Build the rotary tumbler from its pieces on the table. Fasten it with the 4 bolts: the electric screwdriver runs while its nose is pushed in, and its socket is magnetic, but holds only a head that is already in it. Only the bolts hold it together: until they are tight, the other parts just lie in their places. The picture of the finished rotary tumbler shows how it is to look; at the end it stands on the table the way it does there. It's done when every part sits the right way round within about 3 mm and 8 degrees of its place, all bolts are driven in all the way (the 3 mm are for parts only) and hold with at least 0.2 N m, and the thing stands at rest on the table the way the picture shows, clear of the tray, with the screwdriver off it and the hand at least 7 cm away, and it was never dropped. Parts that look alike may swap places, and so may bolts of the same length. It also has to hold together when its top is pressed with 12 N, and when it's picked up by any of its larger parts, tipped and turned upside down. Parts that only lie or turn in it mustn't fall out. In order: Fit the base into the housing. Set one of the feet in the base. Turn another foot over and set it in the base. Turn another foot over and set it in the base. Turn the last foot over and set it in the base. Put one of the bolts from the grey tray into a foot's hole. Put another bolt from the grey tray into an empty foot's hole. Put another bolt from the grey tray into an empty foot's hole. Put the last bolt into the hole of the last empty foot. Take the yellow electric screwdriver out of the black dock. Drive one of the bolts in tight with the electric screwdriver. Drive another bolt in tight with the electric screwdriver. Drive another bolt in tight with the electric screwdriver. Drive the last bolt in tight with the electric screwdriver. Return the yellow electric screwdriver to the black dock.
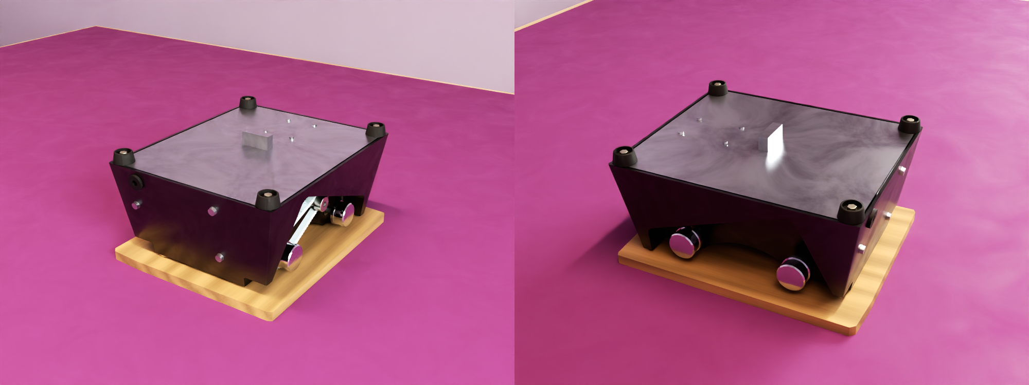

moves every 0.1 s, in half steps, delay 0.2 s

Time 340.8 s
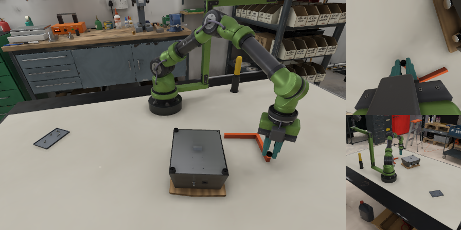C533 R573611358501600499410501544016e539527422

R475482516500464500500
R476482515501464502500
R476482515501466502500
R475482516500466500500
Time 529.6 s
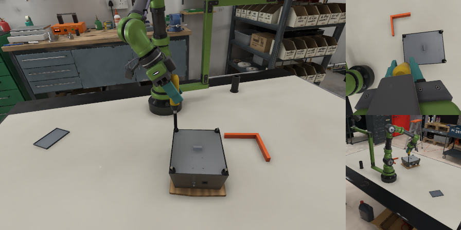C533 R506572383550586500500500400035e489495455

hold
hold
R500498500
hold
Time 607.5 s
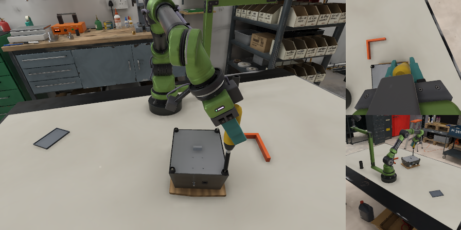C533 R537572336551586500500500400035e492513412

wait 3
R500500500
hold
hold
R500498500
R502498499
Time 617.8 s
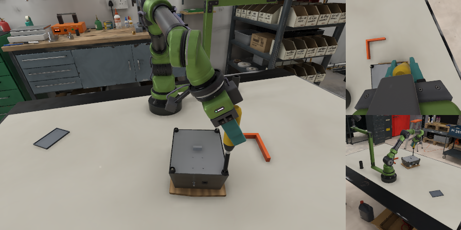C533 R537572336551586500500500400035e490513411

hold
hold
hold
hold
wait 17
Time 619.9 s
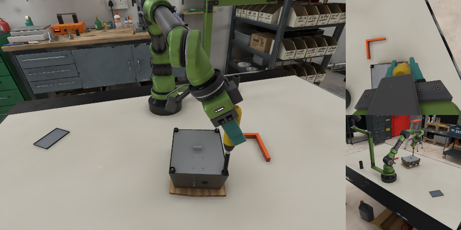C533 R537572336551586500500500400035e490513411

hold
R500500500
R501498502
hold
R503498500
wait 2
R500498500
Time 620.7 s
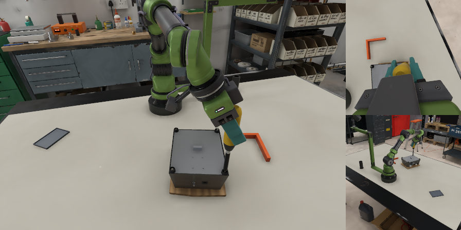C533 R537572336550586500500500400035e490513411

hold
R500500500
hold
R498500501
R498500501
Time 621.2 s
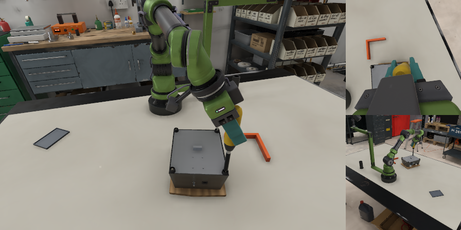C533 R538573336551586500500500400035e490513411

R500500500
hold
hold
hold
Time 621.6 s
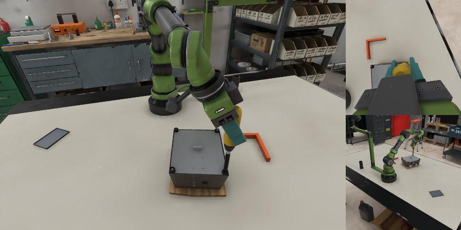C533 R538573336551586500500500400035e490513411

hold
hold
hold
hold
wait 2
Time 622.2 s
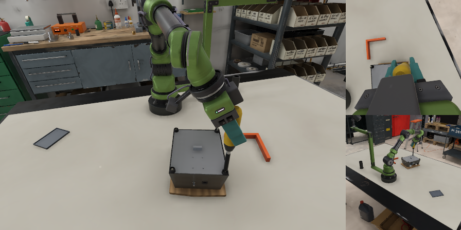C533 R538573336551586500500500400035e490513411

hold
hold
hold
hold
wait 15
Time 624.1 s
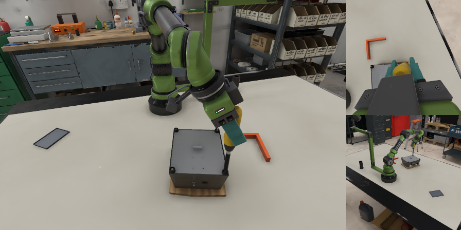C533 R538573336551586500500500400035e490513411

hold
hold
hold
hold
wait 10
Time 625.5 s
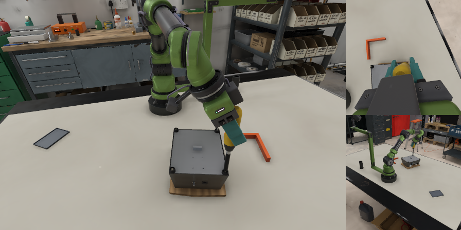C533 R538573336551586500500500400035e490513411

hold
hold
hold
hold
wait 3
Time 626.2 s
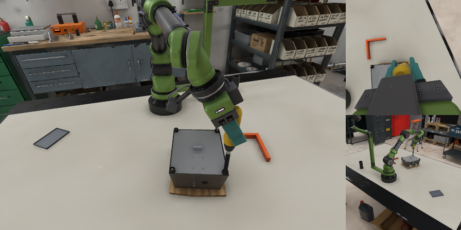C533 R538573336551586500500500400035e490513411

hold
hold
hold
R500502500
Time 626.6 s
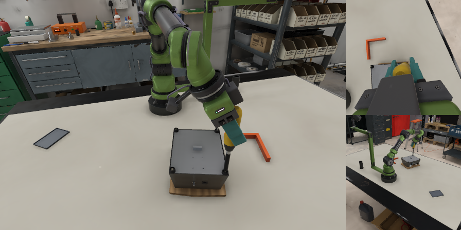C533 R538573336551586500500500400035e490513411

R500508500
R500512500
R500514500
hold
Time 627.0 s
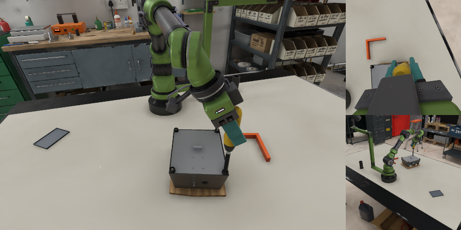C533 R538573336550586500500500400035e490513411

hold
hold
R500510500
R500512500
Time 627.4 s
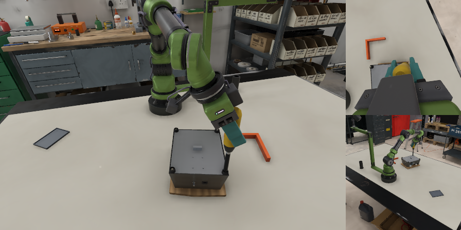C533 R538574336551586500500500400035e490513411

hold
hold
hold
hold
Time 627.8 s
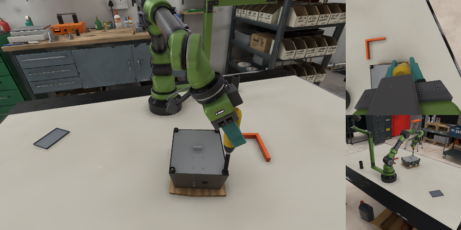C533 R538574336551586500500500400035e490513411

R500512500
hold
hold
hold
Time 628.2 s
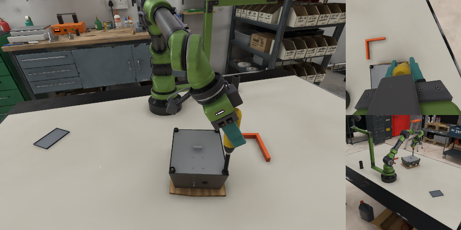C533 R538574336551586500500500400035e490513411

hold
R500512500
hold
hold
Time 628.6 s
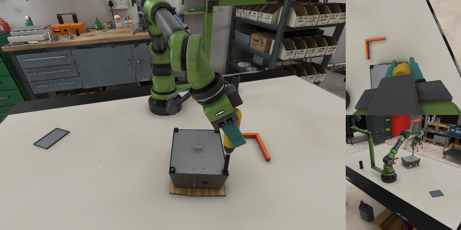C533 R538574336551586500500500400035e490513411

hold
hold
hold
R500512500
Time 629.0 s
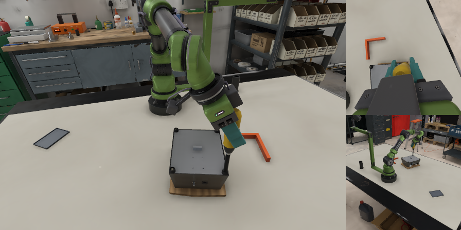C533 R538575336551586500500500400035e490514411

hold
hold
hold
hold
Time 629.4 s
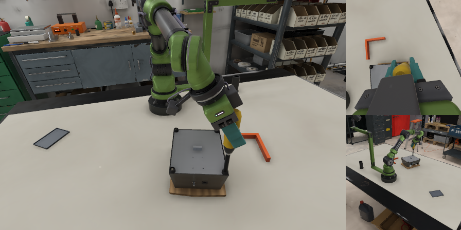C533 R538575336551586500500500400035e490514411

R500512500
hold
hold
hold
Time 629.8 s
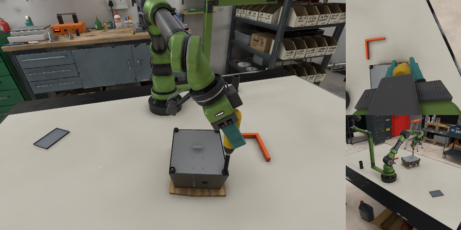C533 R538575336551586500500500400035e490514411

hold
R500512500
hold
hold
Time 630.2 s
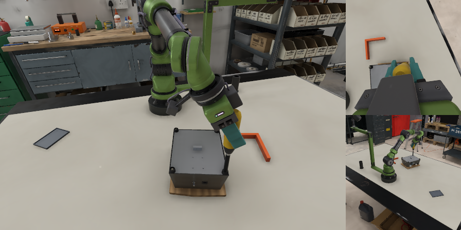C533 R538575336551586500500500400035e490514411

hold
R500512500
hold
hold
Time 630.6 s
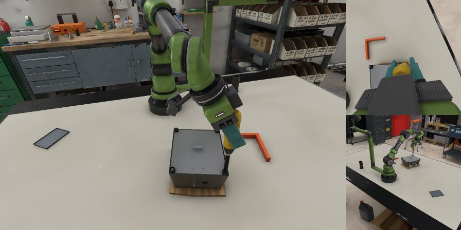C533 R538575336550586500501500400035e490514411

hold
hold
hold
hold
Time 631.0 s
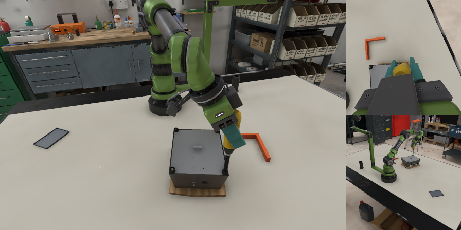C533 R538575336551586500500500400035e490514411

hold
hold
hold
hold
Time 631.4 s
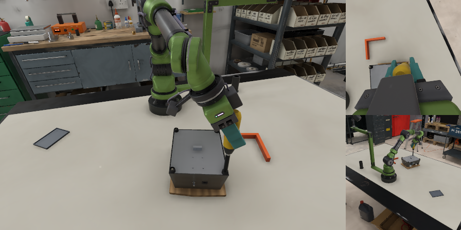C533 R538575336551586500500500400035e490514411

hold
Re477508492
hold
hold
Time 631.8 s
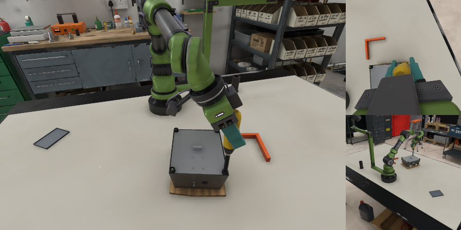C533 R538575336550586500500500400035e490514411

hold
hold
hold
hold
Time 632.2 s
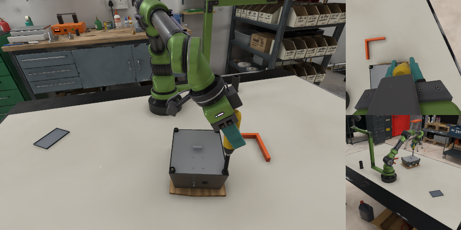C533 R538575336551586500500500400035e487514410

hold
hold
hold
hold
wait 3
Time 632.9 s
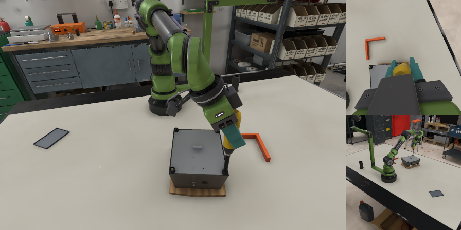C533 R538575336551586500500500400035e487514410

hold
hold
hold
hold
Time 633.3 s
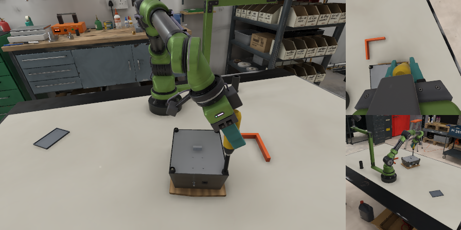C533 R538575336551586500500500400035e487514410

hold
hold
hold
hold
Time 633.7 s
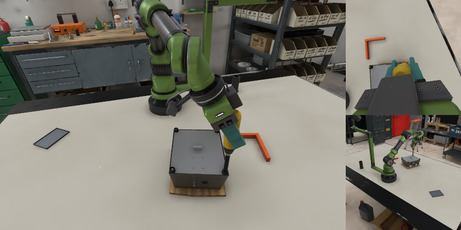C533 R538575336551586500500500400035e487514410

hold
hold
hold
hold
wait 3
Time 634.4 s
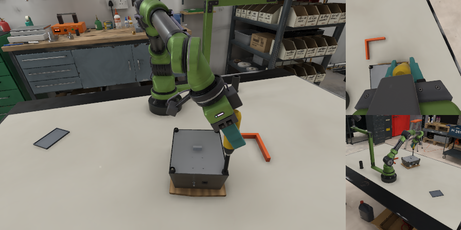C533 R538575336551586500500500400035e487514410

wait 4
R500508500
R500504500
R500500500
R499498498
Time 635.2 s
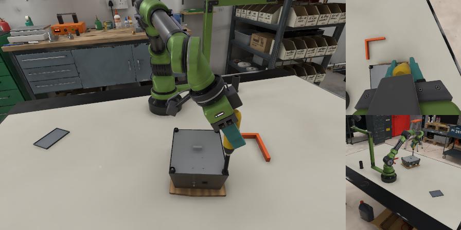C533 R538575336551586500500500400035e487514410

R500498500
hold
R500498500
R500496500
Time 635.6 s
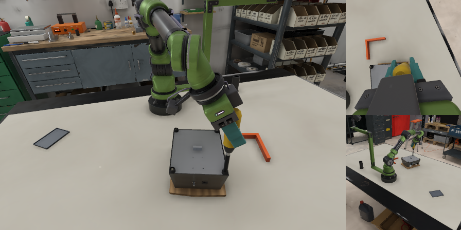C533 R538574336551586500500500400035e487514410

R500494500
R499492498
hold
R500492500
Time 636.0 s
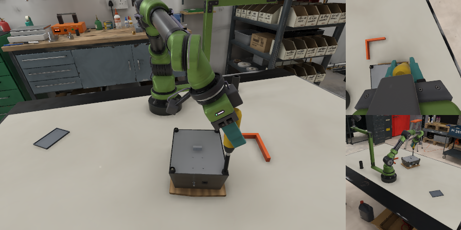C533 R538574336551586500500500400035e487514410

R501492502
R498490501
R499482506
R501474512
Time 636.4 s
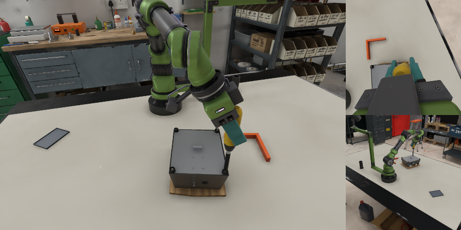C533 R538573336551586500500500400035e487514410

R504478536
R506492563
R509498580
R511500591
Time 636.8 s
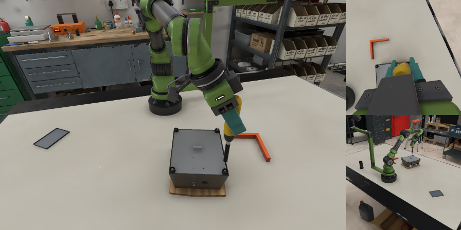C533 R538568342551586500500500400035e487511414

R511500593
R511502591
R513500589
R512500585
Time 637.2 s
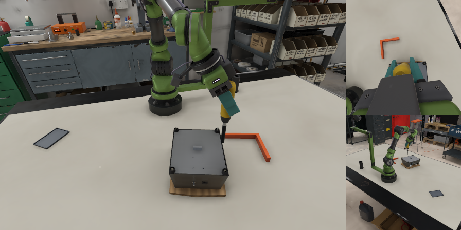C533 R541569361551586499500499400035e487501431

R509502567
R506502545
R502500523
hold
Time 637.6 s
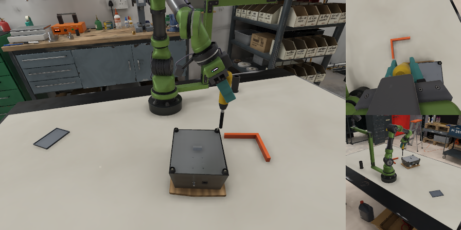C533 R543569378551586499500499400035e491496448

hold
hold
hold
hold
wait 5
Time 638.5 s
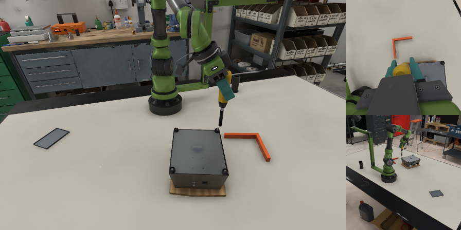C533 R543570380551586500500500400035e491496450

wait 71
R497500500
R490502500
R487504499
R493504500
R497502500
R500502500
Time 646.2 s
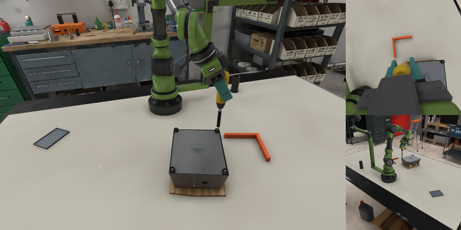C533 R541570380551586500500500400035e491496450

R500502500
R500502500
hold
R500500500
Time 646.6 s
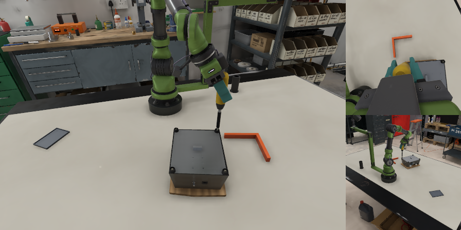C533 R541571380551586500500500400035e491496450

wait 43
R500500500
hold
R500502500
hold
hold
R500500500
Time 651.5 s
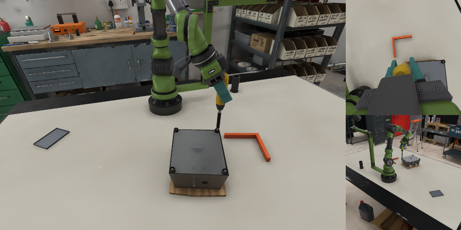C533 R541572380551586500500500400035e491496450

hold
R500500500
R500500500
R500502500
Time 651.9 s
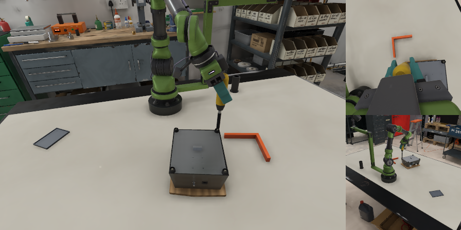C533 R542572380551586500500500400035e491496450

hold
hold
R498500501
hold
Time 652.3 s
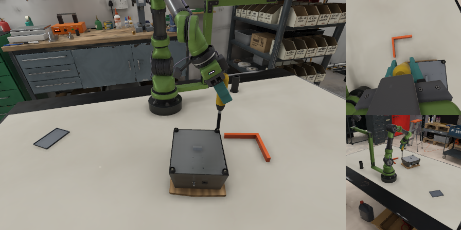C533 R542572380551586500500500400035e491496450

hold
R498500501
hold
hold
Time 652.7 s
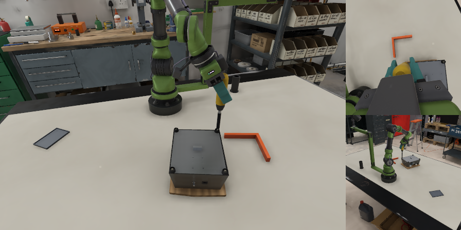C533 R541572380551586500500500400035e491496450

R498500501
hold
hold
hold
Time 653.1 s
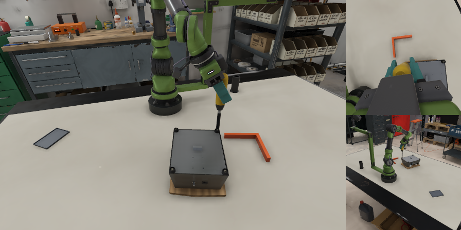C533 R541572380551586500500499400035e491496450

R500498500
hold
R500500500
hold
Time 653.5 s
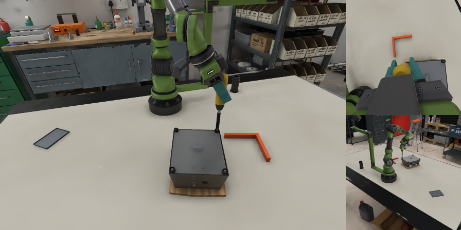C533 R541572380551586500500500400035e491496450

hold
hold
hold
hold
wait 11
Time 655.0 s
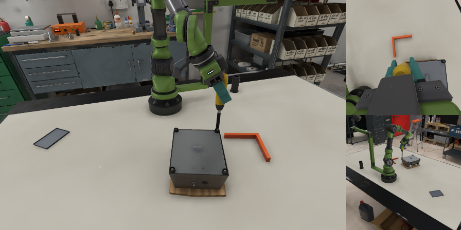C533 R541572380551586500500500400035e491496450

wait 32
R500498500
hold
R503496500
hold
R503498498
hold
